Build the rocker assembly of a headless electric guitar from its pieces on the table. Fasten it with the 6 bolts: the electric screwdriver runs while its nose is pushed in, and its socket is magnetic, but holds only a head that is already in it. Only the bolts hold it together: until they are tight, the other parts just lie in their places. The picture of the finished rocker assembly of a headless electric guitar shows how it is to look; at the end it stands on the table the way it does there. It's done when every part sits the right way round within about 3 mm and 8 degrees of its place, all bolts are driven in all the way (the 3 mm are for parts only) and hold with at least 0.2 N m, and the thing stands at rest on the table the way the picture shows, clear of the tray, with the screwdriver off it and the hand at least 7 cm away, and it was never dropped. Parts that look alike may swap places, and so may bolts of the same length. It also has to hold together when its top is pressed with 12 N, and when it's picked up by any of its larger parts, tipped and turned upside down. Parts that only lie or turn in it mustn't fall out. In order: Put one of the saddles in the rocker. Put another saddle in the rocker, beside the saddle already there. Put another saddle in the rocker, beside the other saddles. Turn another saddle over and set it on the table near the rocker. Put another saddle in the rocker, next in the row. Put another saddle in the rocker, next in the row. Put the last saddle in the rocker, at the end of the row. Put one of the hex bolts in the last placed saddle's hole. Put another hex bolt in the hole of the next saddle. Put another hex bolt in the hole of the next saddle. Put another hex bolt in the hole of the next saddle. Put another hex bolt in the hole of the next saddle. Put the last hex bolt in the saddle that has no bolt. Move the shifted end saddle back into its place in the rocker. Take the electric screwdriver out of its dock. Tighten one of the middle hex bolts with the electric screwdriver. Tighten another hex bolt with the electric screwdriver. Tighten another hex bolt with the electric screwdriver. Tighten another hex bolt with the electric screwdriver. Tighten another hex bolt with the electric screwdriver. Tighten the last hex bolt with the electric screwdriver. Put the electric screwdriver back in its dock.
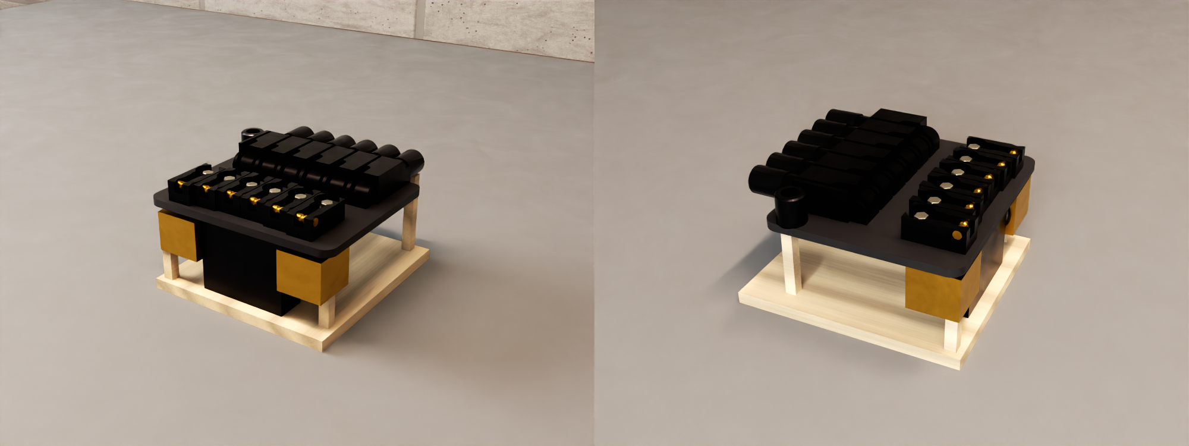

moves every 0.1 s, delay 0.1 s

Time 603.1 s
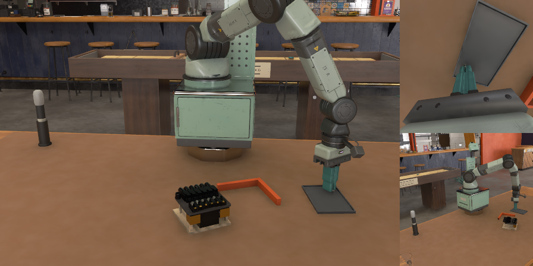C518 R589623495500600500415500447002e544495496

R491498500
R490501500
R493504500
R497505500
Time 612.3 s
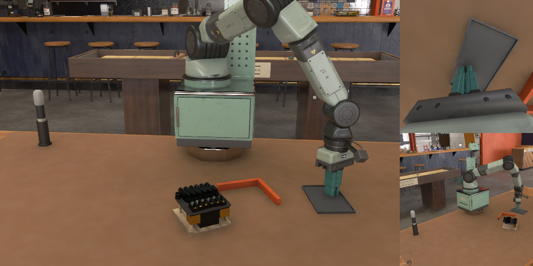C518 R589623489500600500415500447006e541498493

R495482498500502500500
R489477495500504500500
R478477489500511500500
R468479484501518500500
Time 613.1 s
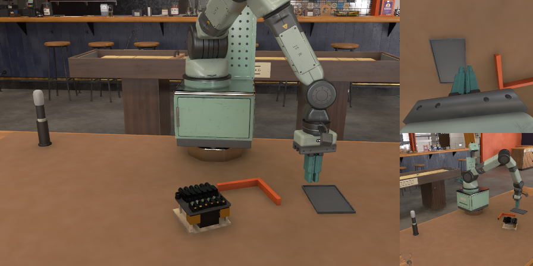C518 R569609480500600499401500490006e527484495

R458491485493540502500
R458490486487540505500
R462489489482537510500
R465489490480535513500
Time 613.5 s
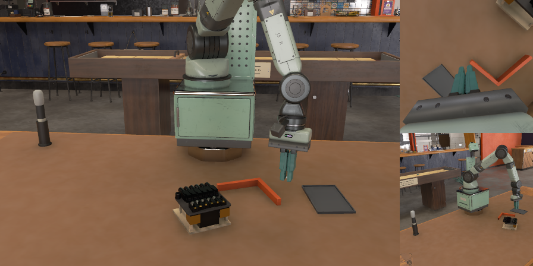C518 R550604473491598485414499551006e533472505

R468488491480534517500
R469488491481534520500
R470489491484533523500
R471490491486533524500
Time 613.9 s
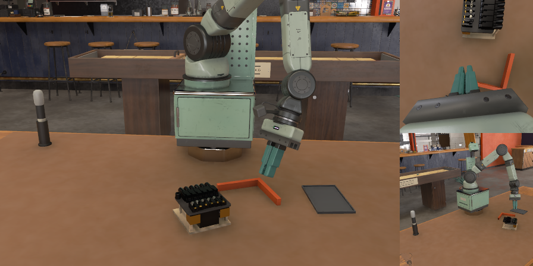C518 R539600470462588473442500582006e550472515

R472490491489534526500
R474491492493533526500
R475492492496533527500
R475494491499531527500
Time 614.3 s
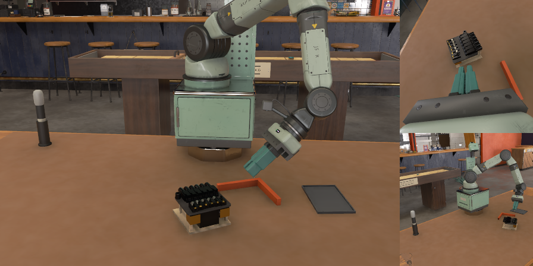C518 R527596466425565490486500599006e560485513

R475496489502529527500
R475498487504525525500
R476502487505519520500
R475505488505514516500
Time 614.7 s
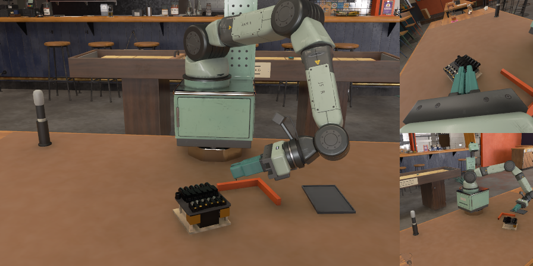C518 R518594461409535523525500597006e560509501

R479510490504509511500
R484514492502505506500
R492514496
R497510498501500501500
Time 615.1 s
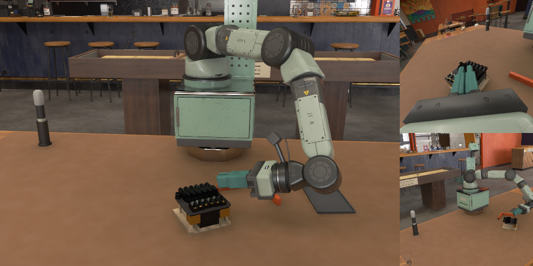C518 R510599457409521536537500593006e553529493

R500506500
R500502500500500500500
hold
R500500500
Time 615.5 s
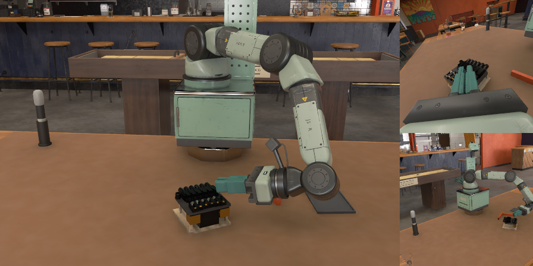C518 R510601457409521536536500593006e553531493

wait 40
R500502500
R500503500
R500505500
R500506500
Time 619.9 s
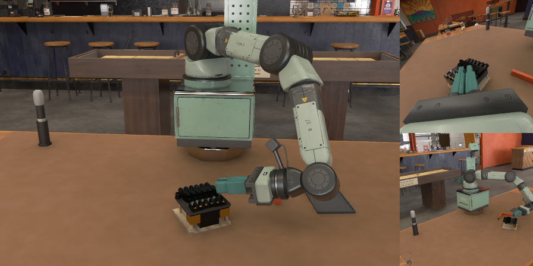C518 R510601457409521536536500593006e553531493

R500505500
R500504500
R500503500
R500503500
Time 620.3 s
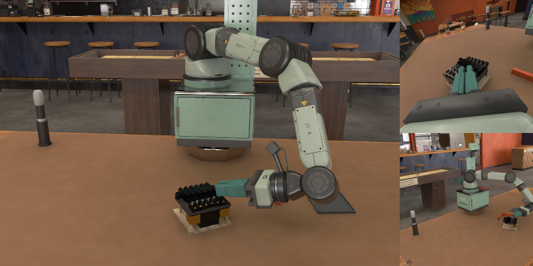C518 R510603457409521536536500593006e552533493

hold
hold
hold
hold
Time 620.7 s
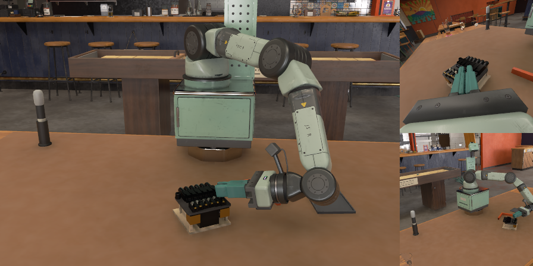C518 R510604457409520536536500593006e552534493

hold
hold
hold
hold
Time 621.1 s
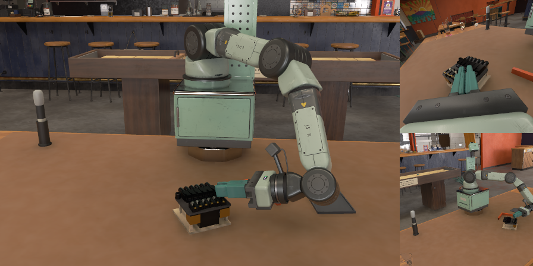C518 R510604457409520536536500593006e552534493

hold
hold
R501501501
hold
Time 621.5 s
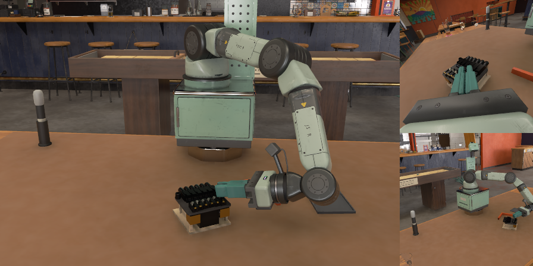C518 R510604457409520536536500593006e552534493

hold
R500500501
hold
R499501501
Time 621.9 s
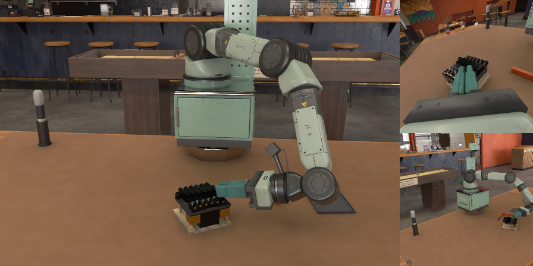C518 R510604458409521535536500593006e552534493

hold
hold
R499501500
hold
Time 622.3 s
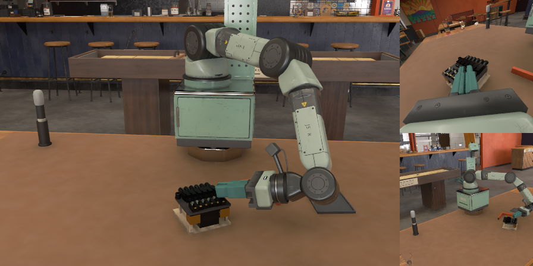C518 R510604458409521535536500593006e552534493

hold
R500500499
hold
R500501500
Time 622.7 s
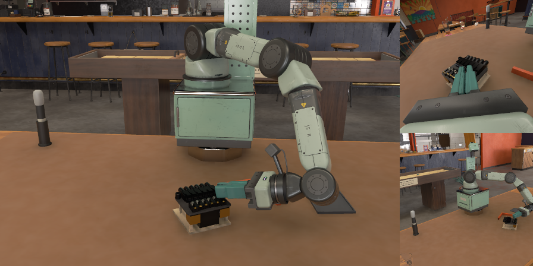C518 R510604457409521536536500593006e552534493

hold
hold
hold
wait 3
Re495498497
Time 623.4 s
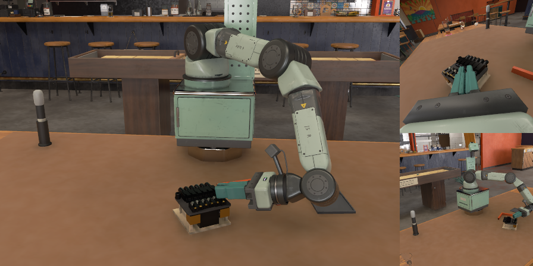C518 R510605458409521536536500593006e552534493

hold
R499500499
R499500499
hold
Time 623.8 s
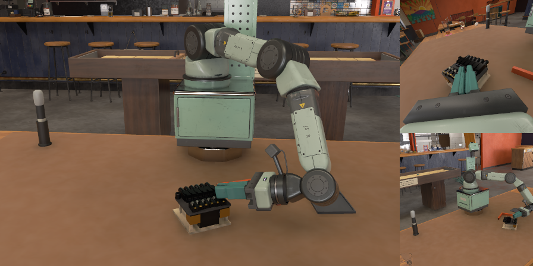C518 R510605457409521536536500593006e551534492

R499500500500500500515
hold
hold
hold
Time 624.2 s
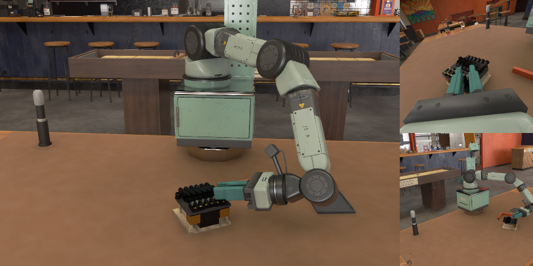C518 R509605457409521536536500593021e551534492

hold
hold
hold
hold
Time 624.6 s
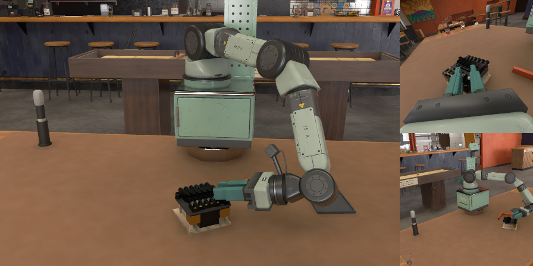C518 R509605457409521536536500593021e551534492

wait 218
R500497500
R500493500500500500515
R500490500499497497500
R501490500497494493500
R502491499496489487500
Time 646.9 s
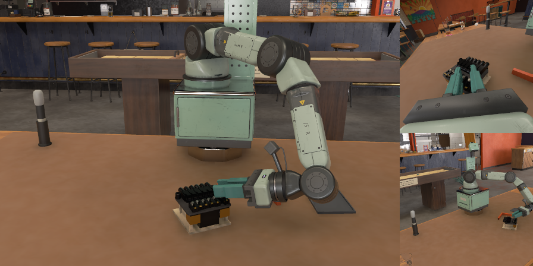C518 R509602457409523533534500594035e552526493

R502494500495484481500
R503495499495480475500
R505498500496477472500
R506500499499476470500
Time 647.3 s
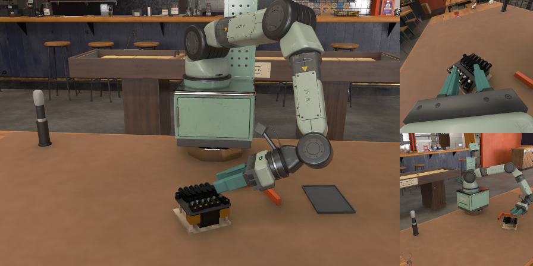C518 R510600457412546514515500599036e553507497

R506501500501475469500
R505502500504476470500
R506502501506476470500
R506503500509476470500
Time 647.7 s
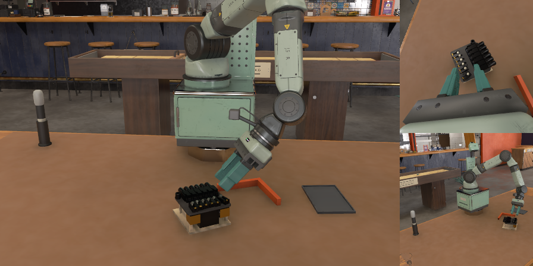C518 R512600457443581487476499597036e539478503

R505504500511476472500
R503504499512478475500
R503503499512481479500
R502503499511485483500
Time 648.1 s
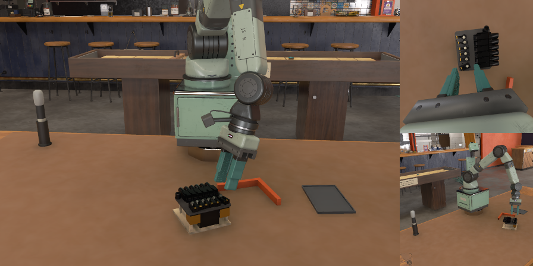C518 R514601457481597488446499584036e509472500

R501504500509488487500
R501504499507491491500
R501504499505494494500
R500503499503497496500
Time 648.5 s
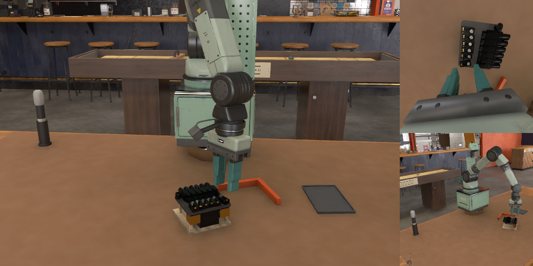C518 R515603457497600497434500575036e494476498

hold
hold
hold
hold
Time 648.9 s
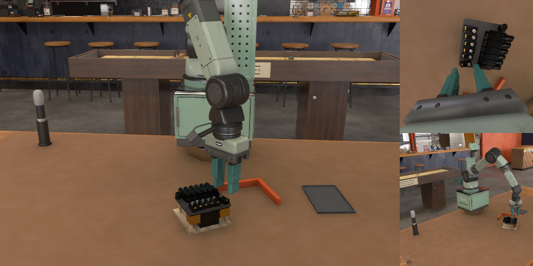C518 R515603457500600500432500573036e490478497

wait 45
R500500500500500500497
R500501501500500500507
R500503501500501500500
R501504500500503500500
R501505500500505500500
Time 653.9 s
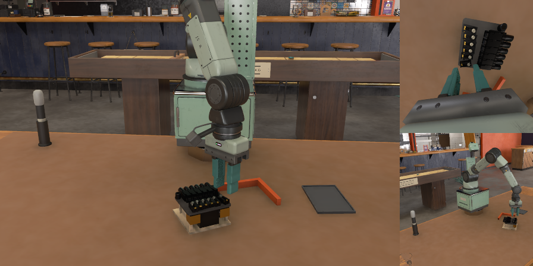C518 R515604457500600500433500574033e490478497

R501506500500505500500
R501506501500505500500
R501506500
R500506500
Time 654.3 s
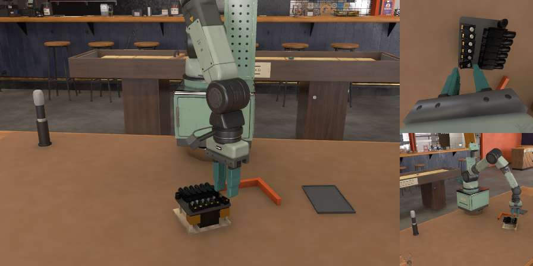C518 R515606457500600500438500578033e492480496

R500506500
R500505500
R500505500
R500505500
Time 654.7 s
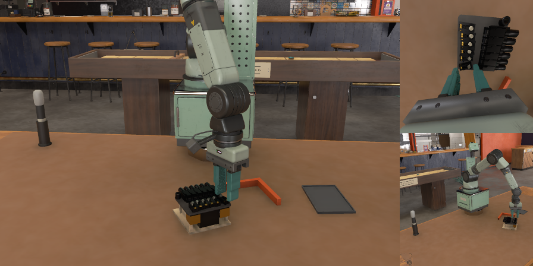C518 R515609457500600500438500578033e492481494

R500505500
R500504500
hold
hold
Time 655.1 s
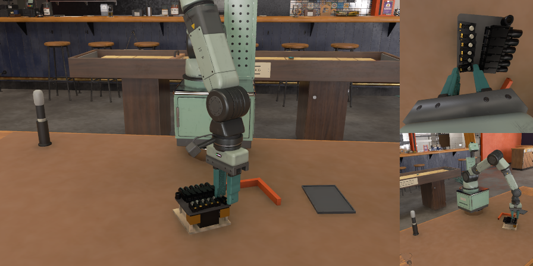C518 R515610457500600500438500578033e493482494

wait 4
R500500500500500500485
hold
hold
hold
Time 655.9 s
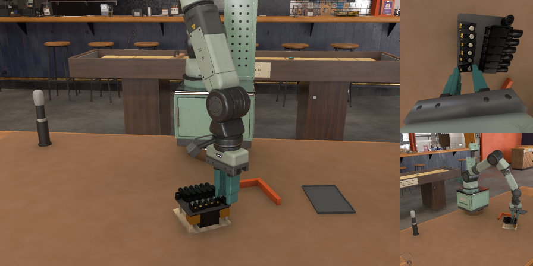C518 R515610457500600500438500578028e493482494

hold
hold
hold
hold
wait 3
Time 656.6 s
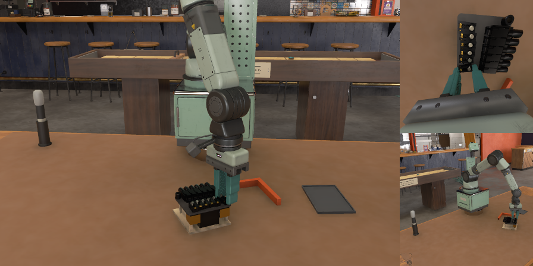C518 R515610457500600500438500578028e493482494

hold
hold
hold
hold
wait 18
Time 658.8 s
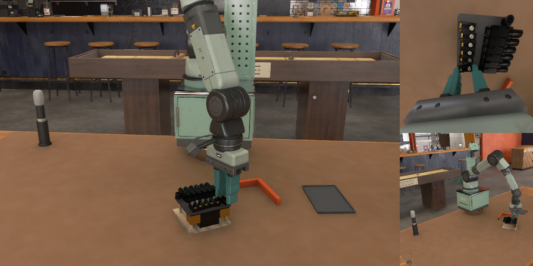C518 R515610457500600500438500578028e493482494

hold
hold
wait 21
R500498500
R500497500500502500500
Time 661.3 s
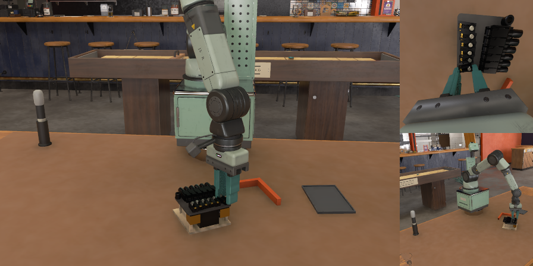C518 R515610457500600500438500578028e493482494

R499495499500511500500
R498495497500520500500
R498497496500520500500
R499499497500513500500
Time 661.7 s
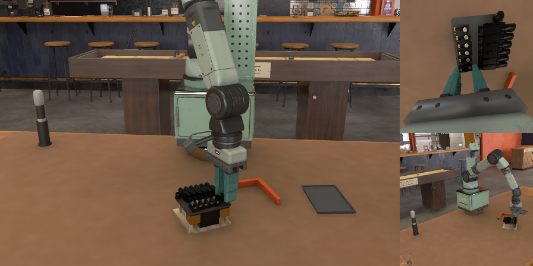C518 R515609456500600500453500588028e493481495

hold
hold
hold
hold
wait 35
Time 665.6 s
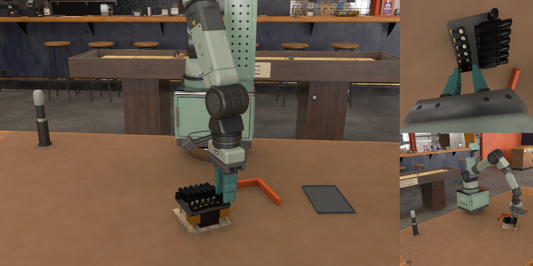C518 R514608456500600500460500592028e494481495

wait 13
R500500500500501500500
R499501500
R499502500500502500500
R499503500
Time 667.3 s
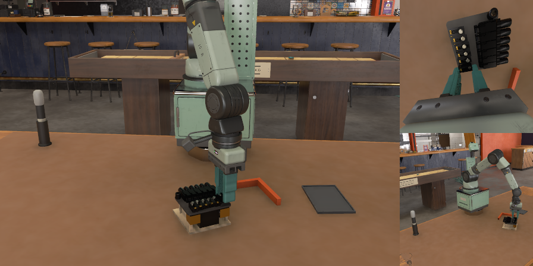C518 R514609456500600500461500592028e494481494

R500503500
R500503500
R500503500
R500503500
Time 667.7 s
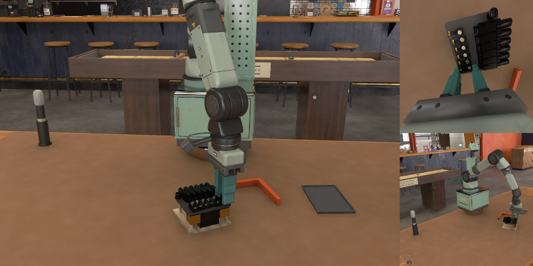C518 R514610456500600500462500593028e494481494

hold
hold
hold
hold
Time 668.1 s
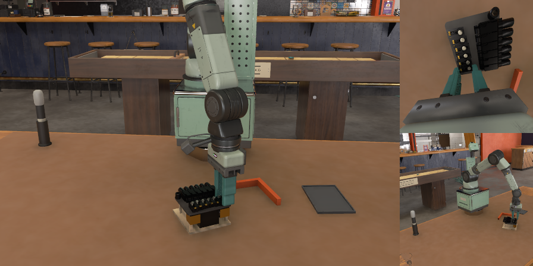C518 R514610456500600500462500592028e495482494

hold
hold
hold
hold
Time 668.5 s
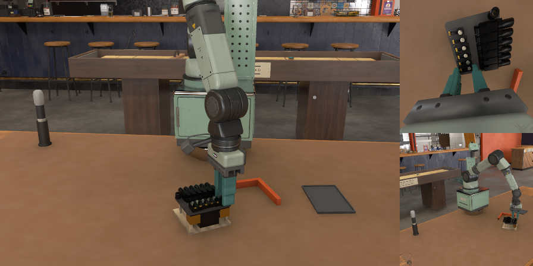C518 R514610456500600500462501592028e495482494

hold
hold
hold
hold
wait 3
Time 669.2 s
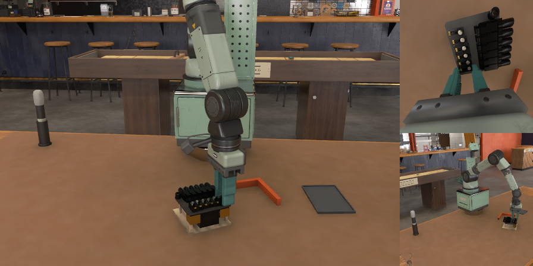C518 R514610456500600500462501592028e495482494

hold
hold
hold
hold
hold
